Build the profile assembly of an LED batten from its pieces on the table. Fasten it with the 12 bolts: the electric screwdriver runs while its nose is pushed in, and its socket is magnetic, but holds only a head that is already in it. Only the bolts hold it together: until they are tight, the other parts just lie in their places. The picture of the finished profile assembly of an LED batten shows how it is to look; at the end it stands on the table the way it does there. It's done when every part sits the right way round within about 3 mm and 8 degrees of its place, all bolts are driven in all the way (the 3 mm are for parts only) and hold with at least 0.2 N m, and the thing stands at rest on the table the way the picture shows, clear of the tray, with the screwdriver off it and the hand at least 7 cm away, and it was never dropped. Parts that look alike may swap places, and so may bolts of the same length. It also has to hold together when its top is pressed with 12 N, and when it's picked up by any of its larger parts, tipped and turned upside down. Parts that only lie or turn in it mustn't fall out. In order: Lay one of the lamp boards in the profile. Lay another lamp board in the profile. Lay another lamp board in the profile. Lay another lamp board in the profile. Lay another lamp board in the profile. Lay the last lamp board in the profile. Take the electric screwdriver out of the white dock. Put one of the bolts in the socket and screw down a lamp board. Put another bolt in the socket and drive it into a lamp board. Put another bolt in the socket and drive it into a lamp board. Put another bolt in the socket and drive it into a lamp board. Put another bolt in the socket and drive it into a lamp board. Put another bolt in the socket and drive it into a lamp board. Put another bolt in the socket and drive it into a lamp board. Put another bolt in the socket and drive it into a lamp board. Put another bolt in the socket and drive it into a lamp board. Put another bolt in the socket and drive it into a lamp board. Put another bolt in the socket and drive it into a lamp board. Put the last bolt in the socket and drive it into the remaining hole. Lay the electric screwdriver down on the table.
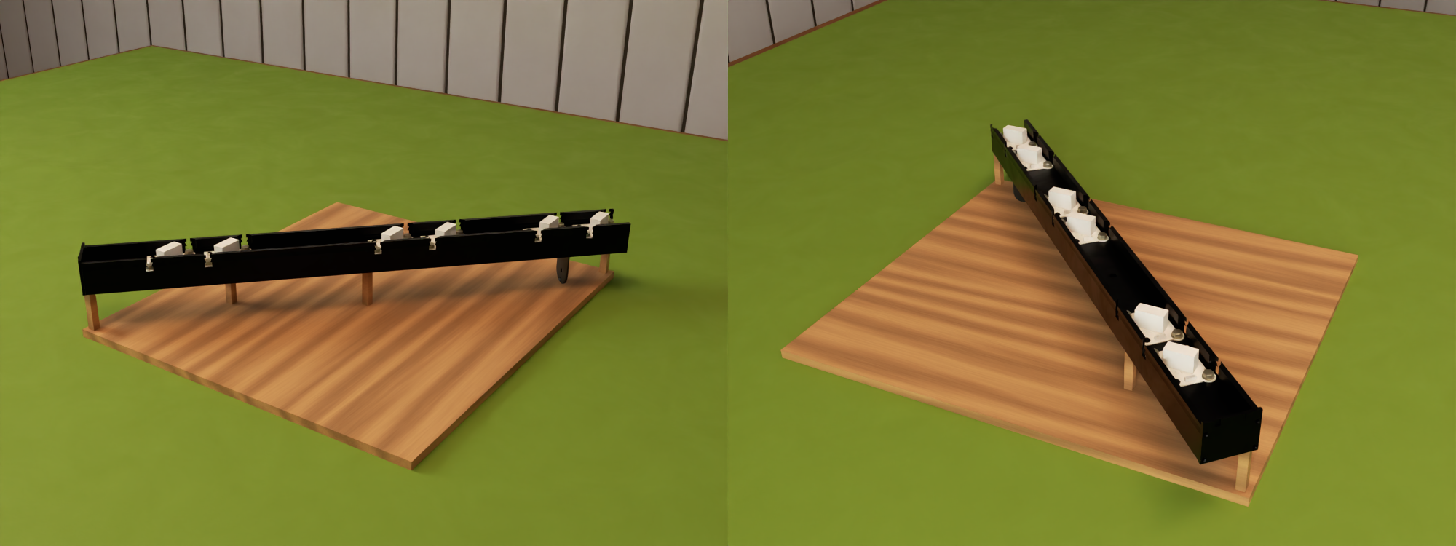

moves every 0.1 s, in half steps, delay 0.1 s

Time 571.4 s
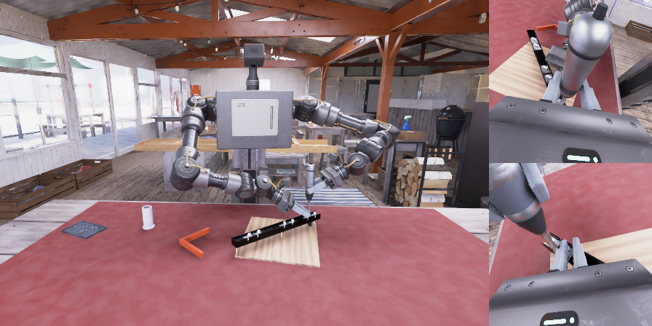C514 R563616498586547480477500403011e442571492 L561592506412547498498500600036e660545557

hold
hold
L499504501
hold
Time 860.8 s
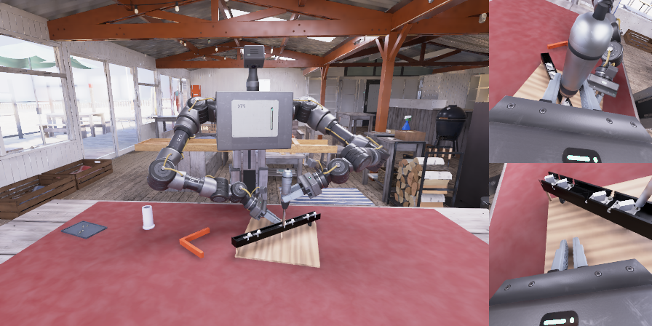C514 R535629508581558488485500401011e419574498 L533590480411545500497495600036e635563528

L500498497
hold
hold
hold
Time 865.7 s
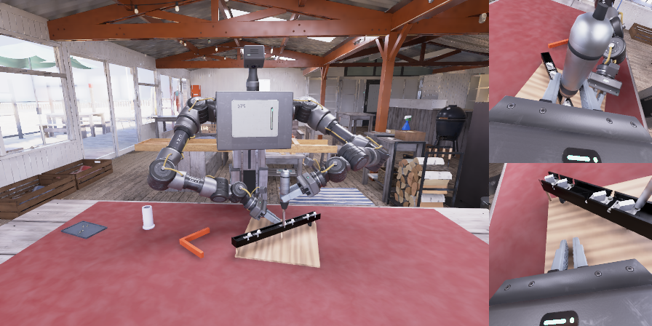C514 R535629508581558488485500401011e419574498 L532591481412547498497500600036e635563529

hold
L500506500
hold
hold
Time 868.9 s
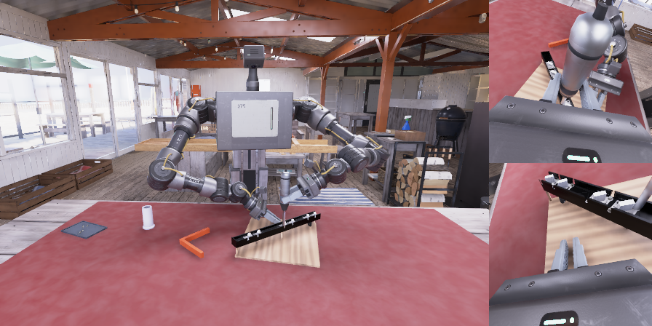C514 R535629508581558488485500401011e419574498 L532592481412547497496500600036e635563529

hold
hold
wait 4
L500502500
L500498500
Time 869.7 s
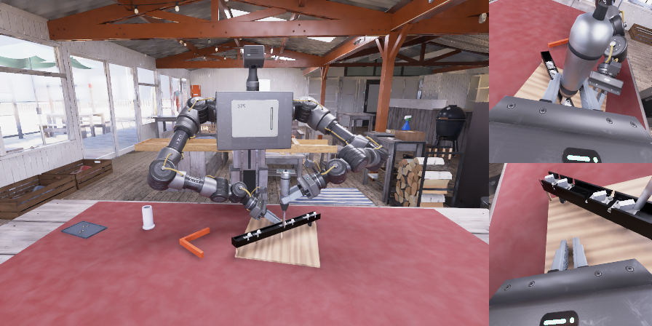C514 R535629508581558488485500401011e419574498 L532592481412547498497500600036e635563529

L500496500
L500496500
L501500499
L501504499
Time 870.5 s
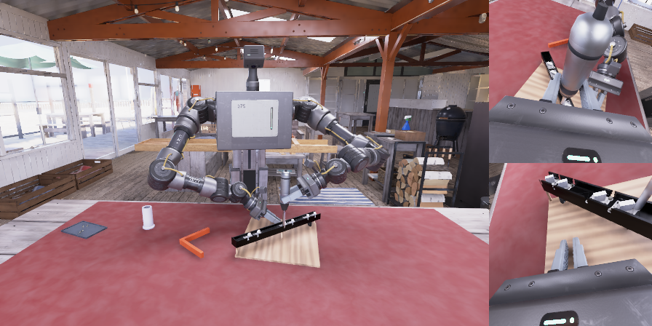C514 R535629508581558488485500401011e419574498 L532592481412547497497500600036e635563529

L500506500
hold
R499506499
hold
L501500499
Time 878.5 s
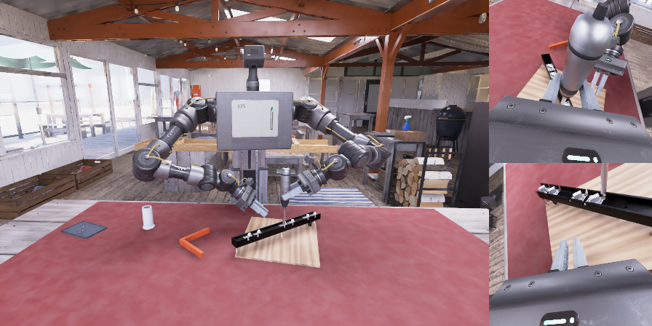C514 R516618506576564488466524409011e400558496 L532589481412547498497500600036e636562528

R403490480552544507500
R400490480551546505500e430434521
R402490481549546507500
R400490480548548508500
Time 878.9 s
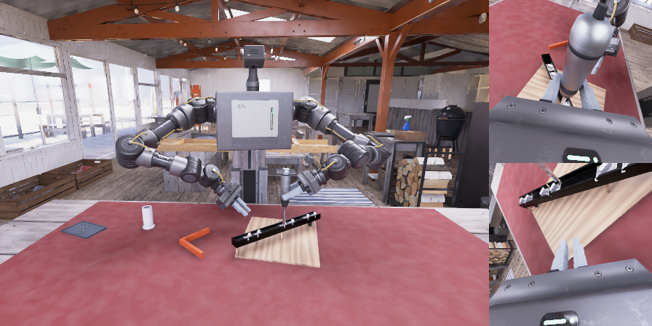C514 R497615502570570489440550437011e386546500 L532589481412547498497500600036e636562528

R402492478548548508500
R402492478545550508500
R402490478542550508500
R403488480542550508500
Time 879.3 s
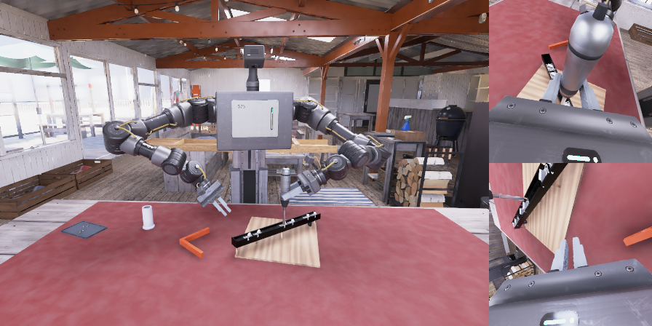C514 R477613497563577490423560479011e373535509 L532589481412547498497500600036e636562528

R403488480542552508500e454450544
R402488478542554508500
R405488478539554508500
R403490477538554509500
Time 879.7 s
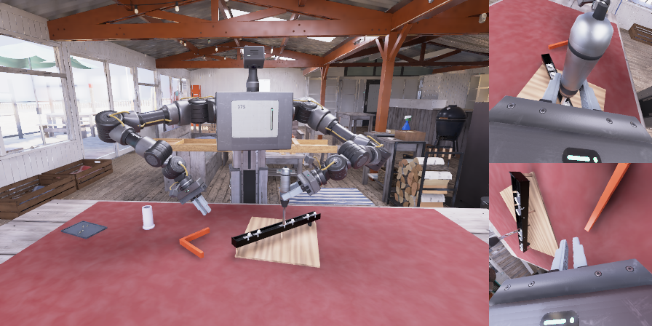C514 R458611493556583491421556525011e364526519 L532589481412547498497500600036e636562528

R403492480536556510500
R400494485536558510500
R400498491535558509500
R401500492532558509497e478482544
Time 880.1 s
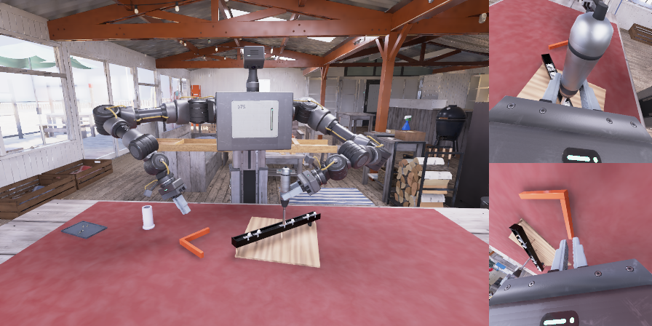C514 R438609490547588493437540566011e358522529 L532589481412547498497500600036e636562528

R402506497531558510500
R401508501529560511500
R400512509529560511504
R399512513528562510500
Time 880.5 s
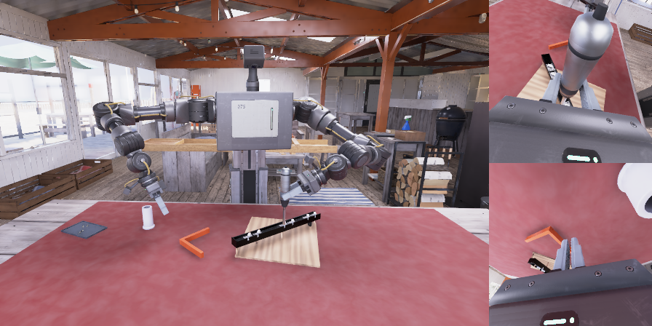C514 R418610490539592494468520593006e355520538 L532589481412547498497500600036e636562528

R400512515525562510500
R399512513524562511500
R399512513522562512500
R399512513522562512500
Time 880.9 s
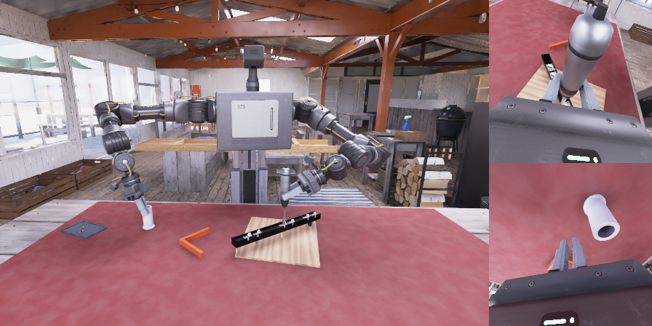C514 R398613492531595495510502599009e352520546 L532589481412547498497500600036e636562528

R402512514521562511500
R402512514518564511500
R400514515516566512500
R399514513515564513500
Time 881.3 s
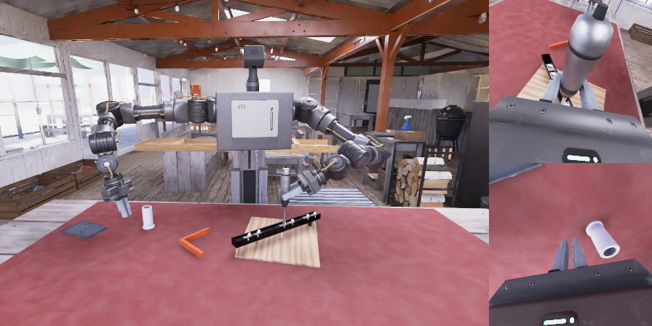C514 R378615495522597497552491585009e351520551 L532589481412547498497500600036e636562528

R400512512514564512500
R399512513512566513500
R400512512509566513500
R399512513509564513497
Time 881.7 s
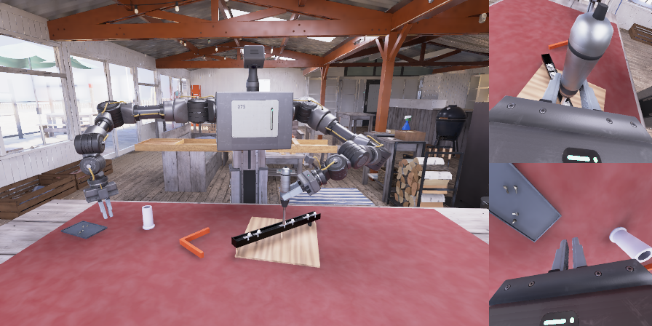C514 R358618498513599499585490552009e351520553 L532589481412547498497500600036e636562528

R400510512506564513500
R404512514506564513500
R414514513504558513500
R433518509502546511506
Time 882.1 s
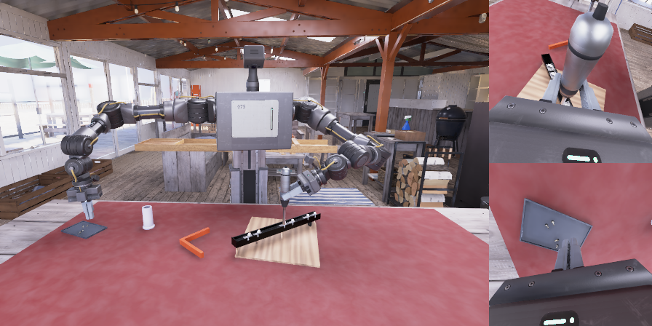C514 R338620500504600500599496510003e351520551 L532589481412547498497500600036e636562528

R460526507501526507500
R483532502
R497522503
R500508500500500500500
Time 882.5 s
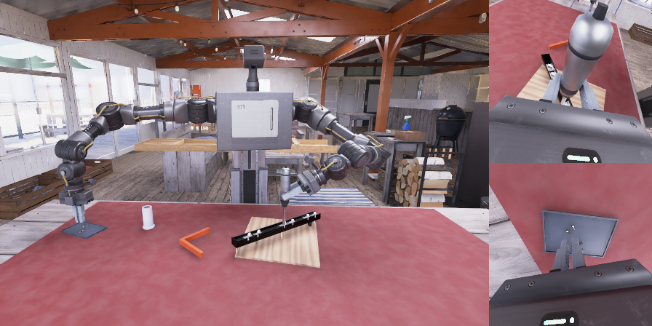C514 R331626502500600500600500494007e352522548 L532589481412547498497500600036e636562528

hold
hold
hold
hold
hold
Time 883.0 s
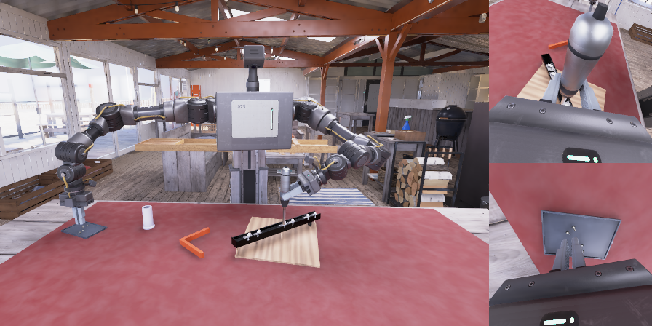C514 R331626501500600500600500494007e352522548 L532589481412547498497500600036e636562528

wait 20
R501502501500498500500
R501506501500496500500
R501508501500496500500
R500510500500496500500
R500510500500494500500
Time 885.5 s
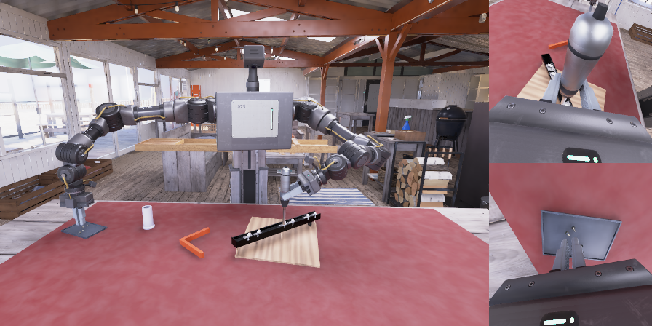C514 R331627501500600500600500496007e352522548 L532589481412547498497500600036e636562528

R500510500
R500508503500496500500
R500508503
R500508500
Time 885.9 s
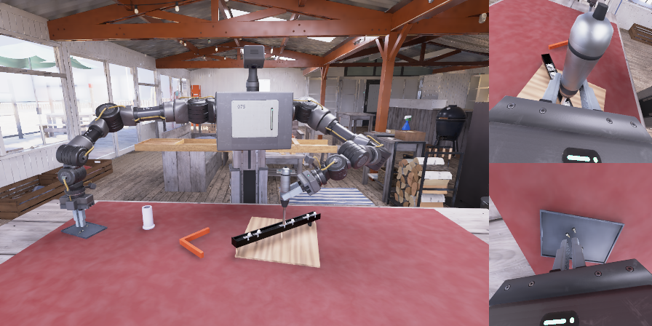C514 R331629502500600501600500499007e352523547 L532589481412547498497500600036e636562528

R499508499
R500506500
R501504501
R501504501
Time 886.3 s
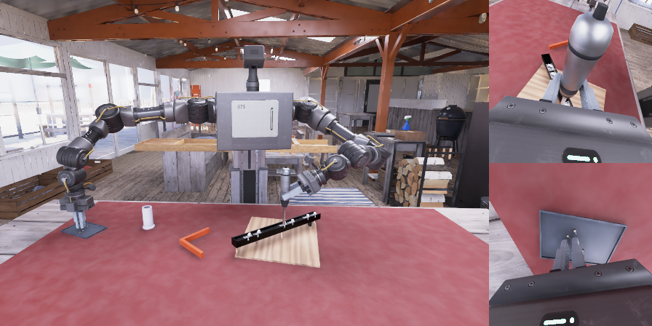C514 R331631501501600500600499499007e353523546 L532589481412547498497500600036e636562528

R500504500
hold
R500502500
R500502500
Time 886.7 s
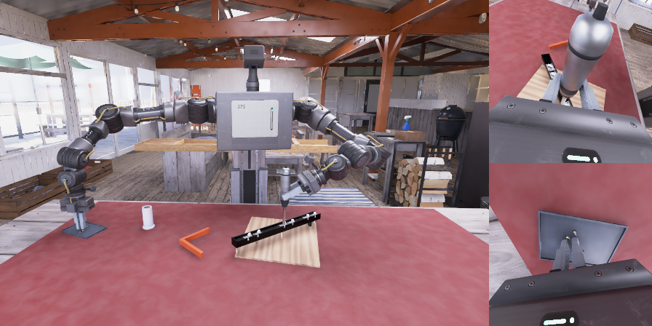C514 R331632501501600500600499499007e353524545 L532589481412547498497500600036e636562528

R501504501
hold
R500500500
hold
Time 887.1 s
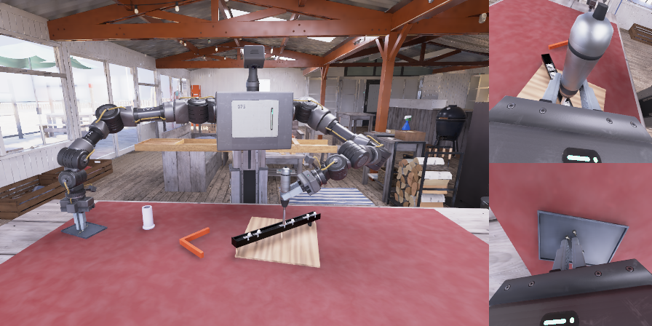C514 R331632501500600500600500499007e353524545 L533589481412547498497500600036e636562528

hold
hold
hold
hold
R500500503500500500493
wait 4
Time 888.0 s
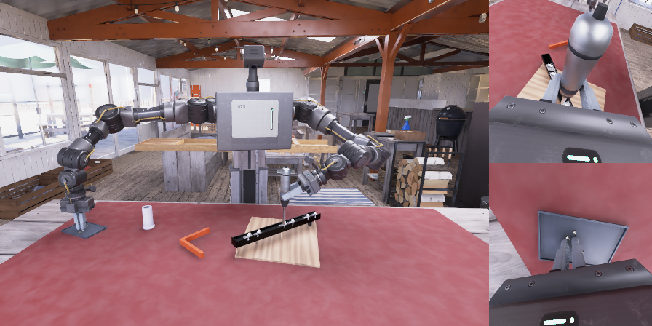C514 R331632501500600500600500499007e353524545 L532589481412547498497500600036e636562528

R500500500
hold
hold
hold
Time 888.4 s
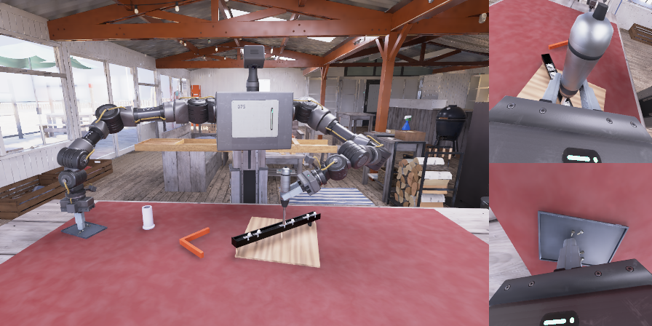C514 R331632502500600501600500499000e353524545 L532589481412547498497500600036e636562528

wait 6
R500500500500500500514
R500500500500500500510
hold
hold
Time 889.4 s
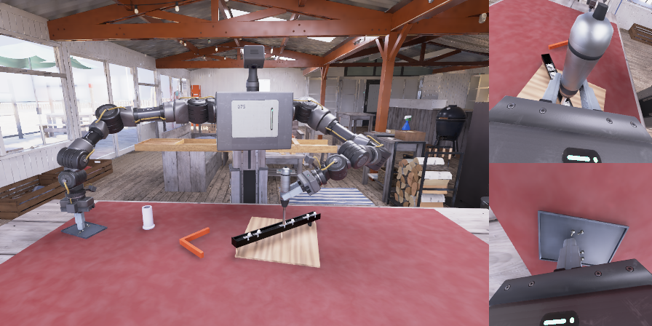C514 R331632501500600501600500499008e353524545 L532589481412547498497500600036e636562528

hold
hold
R501494501500498500500
R500482503500490500500
R501476501500478500503
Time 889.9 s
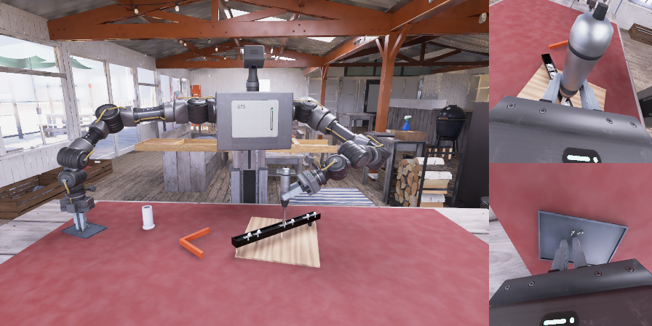C514 R331631501500600501600500502010e353523546 L532589481412547498497500600036e636562528

R501476501500460500500
R503482500500450500500
R503484503500450500495
R503490503500462500500
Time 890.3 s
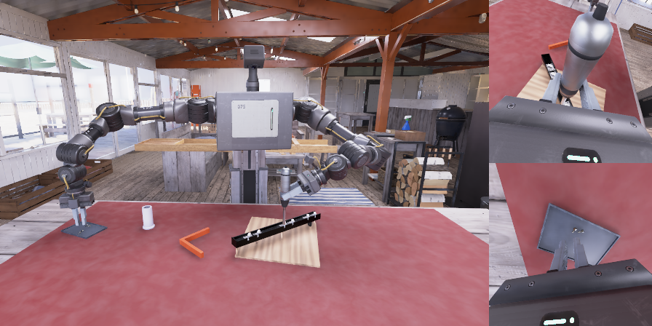C514 R332627502500600500595500531011e352522548 L532589481412547498497500600036e636562528

R501494501500480500500
hold
hold
R501500501500500500500
hold
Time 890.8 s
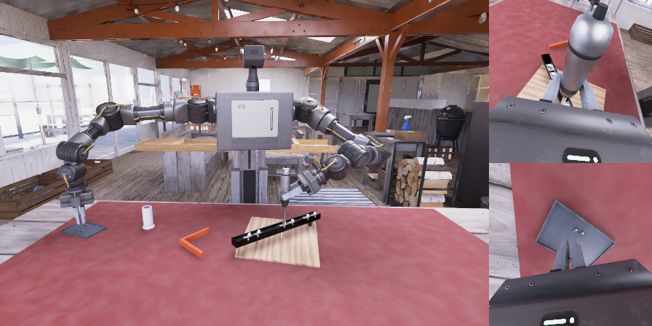C514 R332626502500600501592500540006e352522549 L532589481412547498497500600036e636562528

hold
hold
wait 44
R500498500500504500500
R499496501500516500500
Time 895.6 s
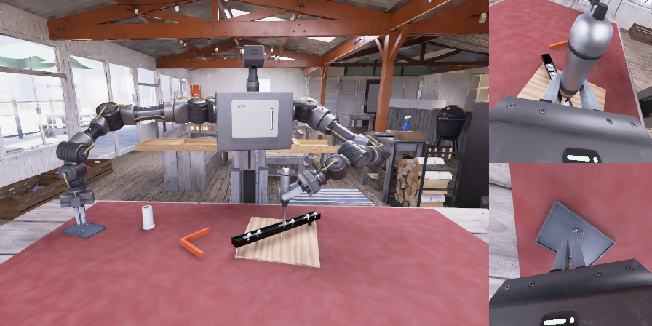C514 R332626502500600501592500539006e352522549 L532589481412547498497500600036e636562528

R500494503500530500500
R500492506500544500500
R501490504500554500500
R500488506500560500500
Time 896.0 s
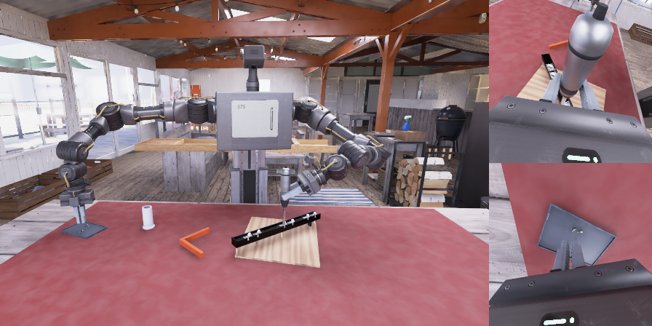C514 R332625502500600500598500517006e351521550 L532589481412547498497500600036e636562528

R500490506500562500500
R500492506500562500500
R501494504500558500500
R500496503500552500500
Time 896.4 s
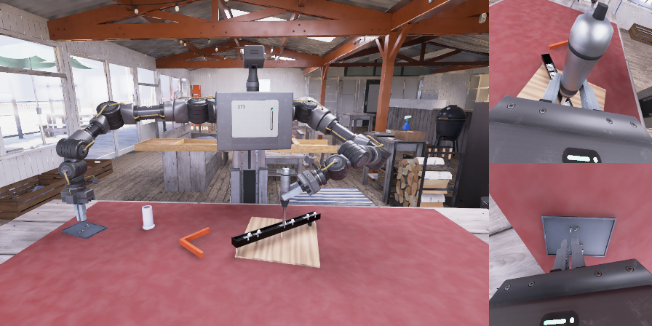C514 R332623503500600500597500475006e351520552 L532589481412547498497500600036e636562528

R500504503500538500500
R500518503500520500500
R503522503500506500500
R501514501
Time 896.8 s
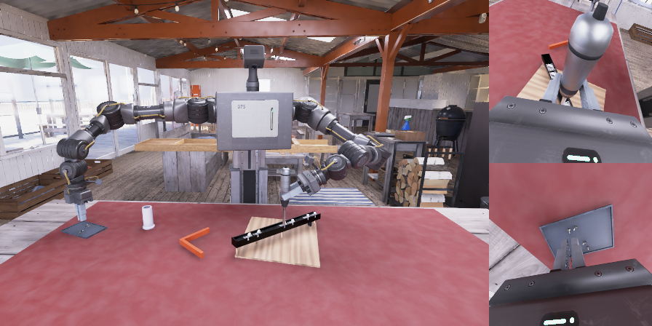C514 R332625504500600500589500454006e351521551 L532589481412547498497500600036e636562528

hold
R499500501
hold
hold
hold
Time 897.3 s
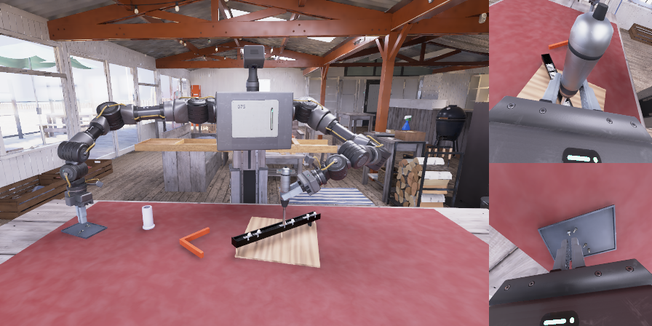C514 R332626504500600500589500454006e351521551 L532589481412547498497500600036e636562528

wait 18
R501500501500506500500
R500502503500518500500
R500502503500530500503
R500504503500538500500
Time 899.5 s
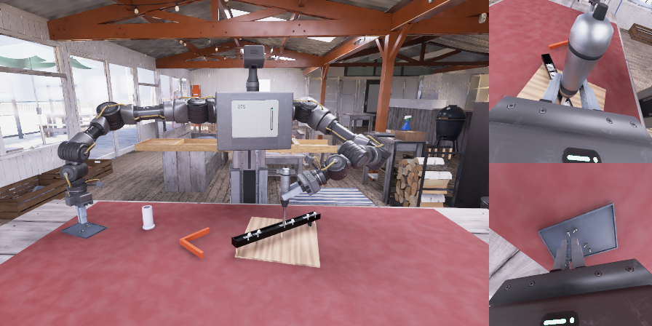C514 R332626504500600500582500442006e351521551 L532589481412547498497500600036e636562528

R500504503500540500504
R498504504500542500500
R500502503499540501505
R501504504499540501500
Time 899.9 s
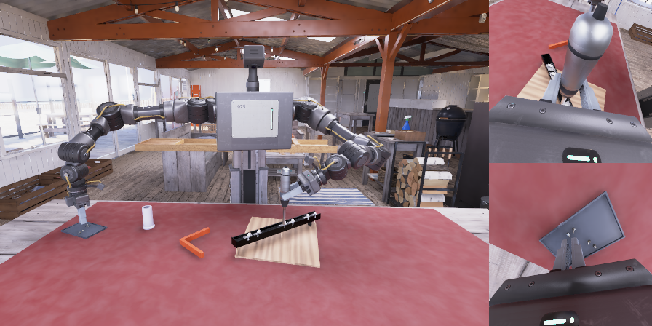C514 R332627505500600500564500424011e351521551 L532589481412547498497500600036e636562528

R500504506500540500500
R498504504500540500500
R500504503500538500503
R500504503500536500500
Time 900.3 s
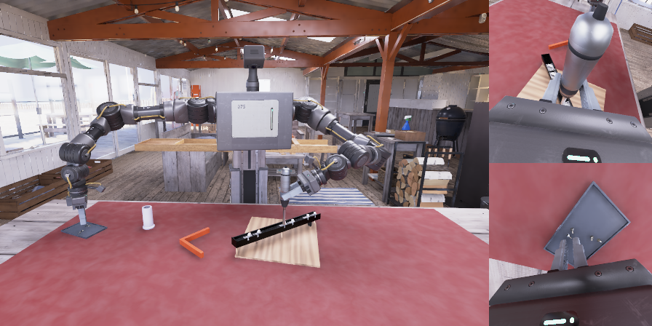C514 R332628506500600500538500408014e351521551 L532589481412547498497500600036e636562528

R500502503500530500500
hold
R500500500500506500500
hold
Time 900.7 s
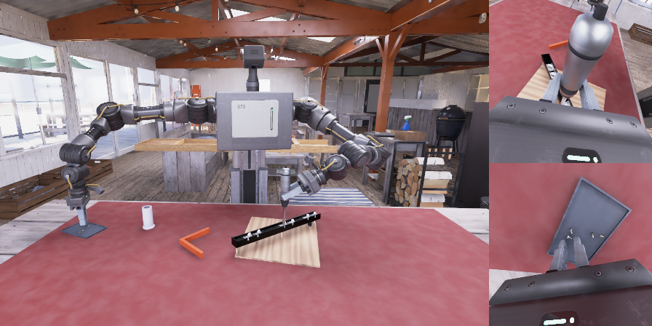C514 R332629506500600500528500404014e351522551 L532589481412547498497500600036e636562528

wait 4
R501500501
R501502501
R501504501
R500504500
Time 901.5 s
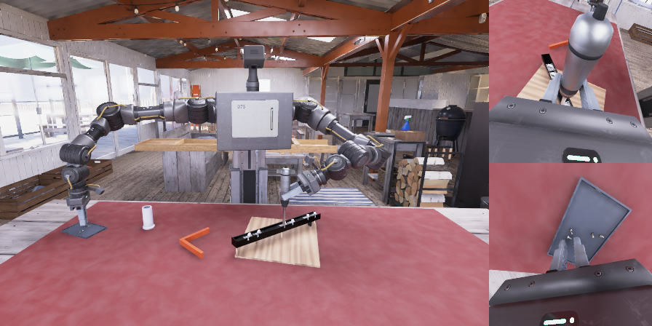C514 R332629506500600500528500404014e351522551 L532589481412547498497500600036e636562528

R500506500
R499506501
R499506501
R500506500
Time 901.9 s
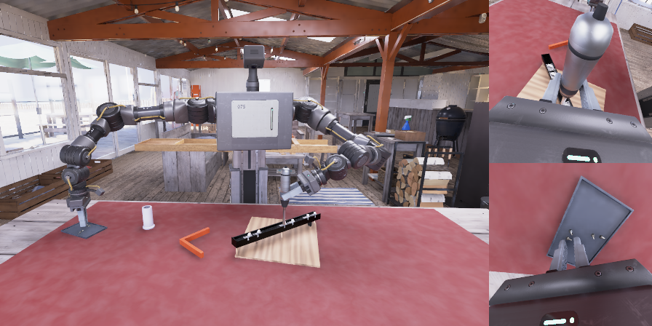C514 R332630506500600500528500404014e352522550 L532589481412547498497500600036e636562528

R500506500
R500506500
hold
R501502501
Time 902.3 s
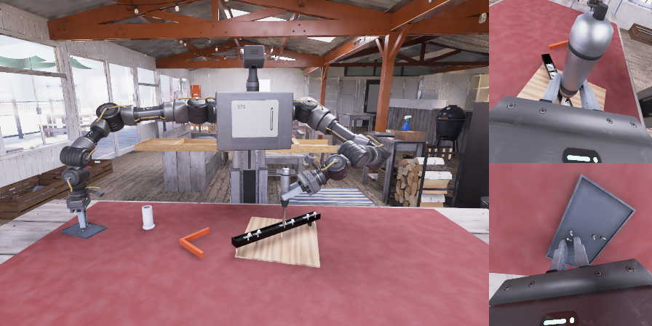C514 R332631506500600500528500404014e352523550 L532589481412547498497500600036e636562528

hold
R501500501500500500497
R500500500500500500496
R500500500500500500509
R499500501500500500497
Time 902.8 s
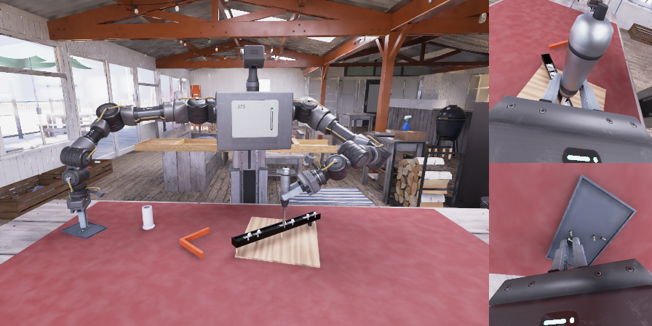C514 R332632506500600500528500404010e352523549 L532589481412547498497500600036e636562528

hold
R501498501500500500497
R501498501500500500497
R500500500500500500497
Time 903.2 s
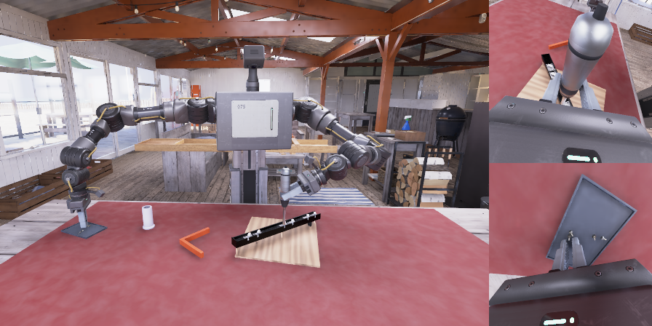C514 R332632506500600500528500404010e352523550 L532589481412547498497500600036e636562528

R500500500500500500497
R500500500
R500498500500500500497
hold
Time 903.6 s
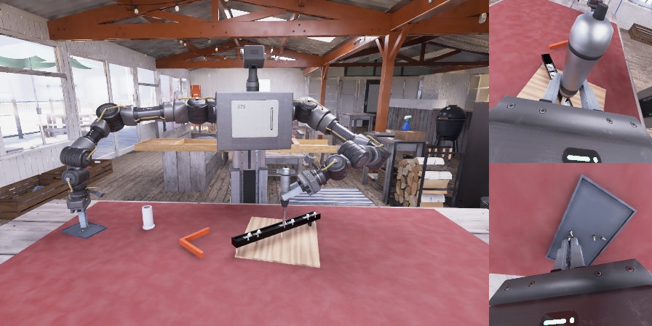C514 R332632506500600501528500404002e352523550 L532589481412547498497500600036e636562528

hold
hold
hold
hold
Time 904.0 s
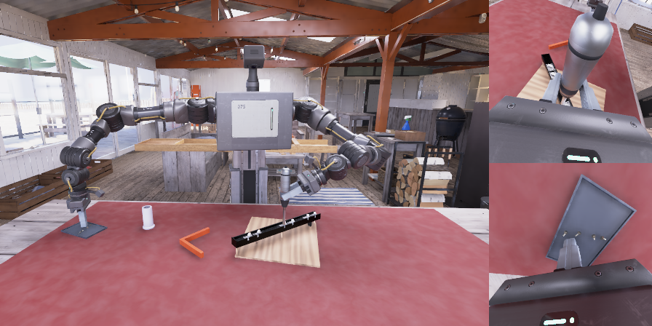C514 R332631506500600501528500404000e352523550 L532589481412547498497500600036e636562528

hold
hold
hold
hold
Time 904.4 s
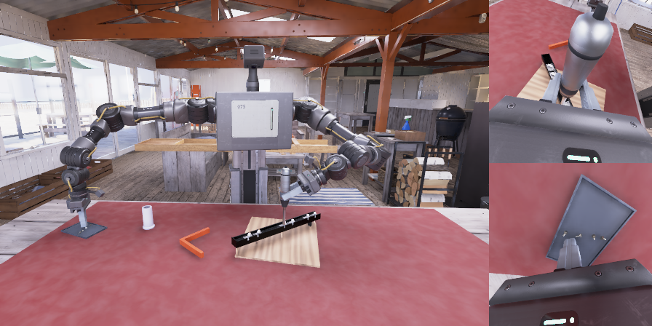C514 R332631506500600501528500404000e352523550 L532589481412547498497500600036e636562528

hold
R501500501500500500514
hold
hold
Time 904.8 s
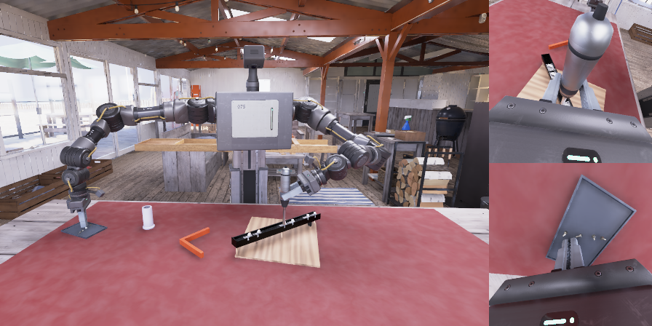C514 R332632506500600501528500404014e352523550 L532589481412547498497500600036e636562528

R500492500
R500484500499498499500
R500482500499486499500
R499488499500470500500
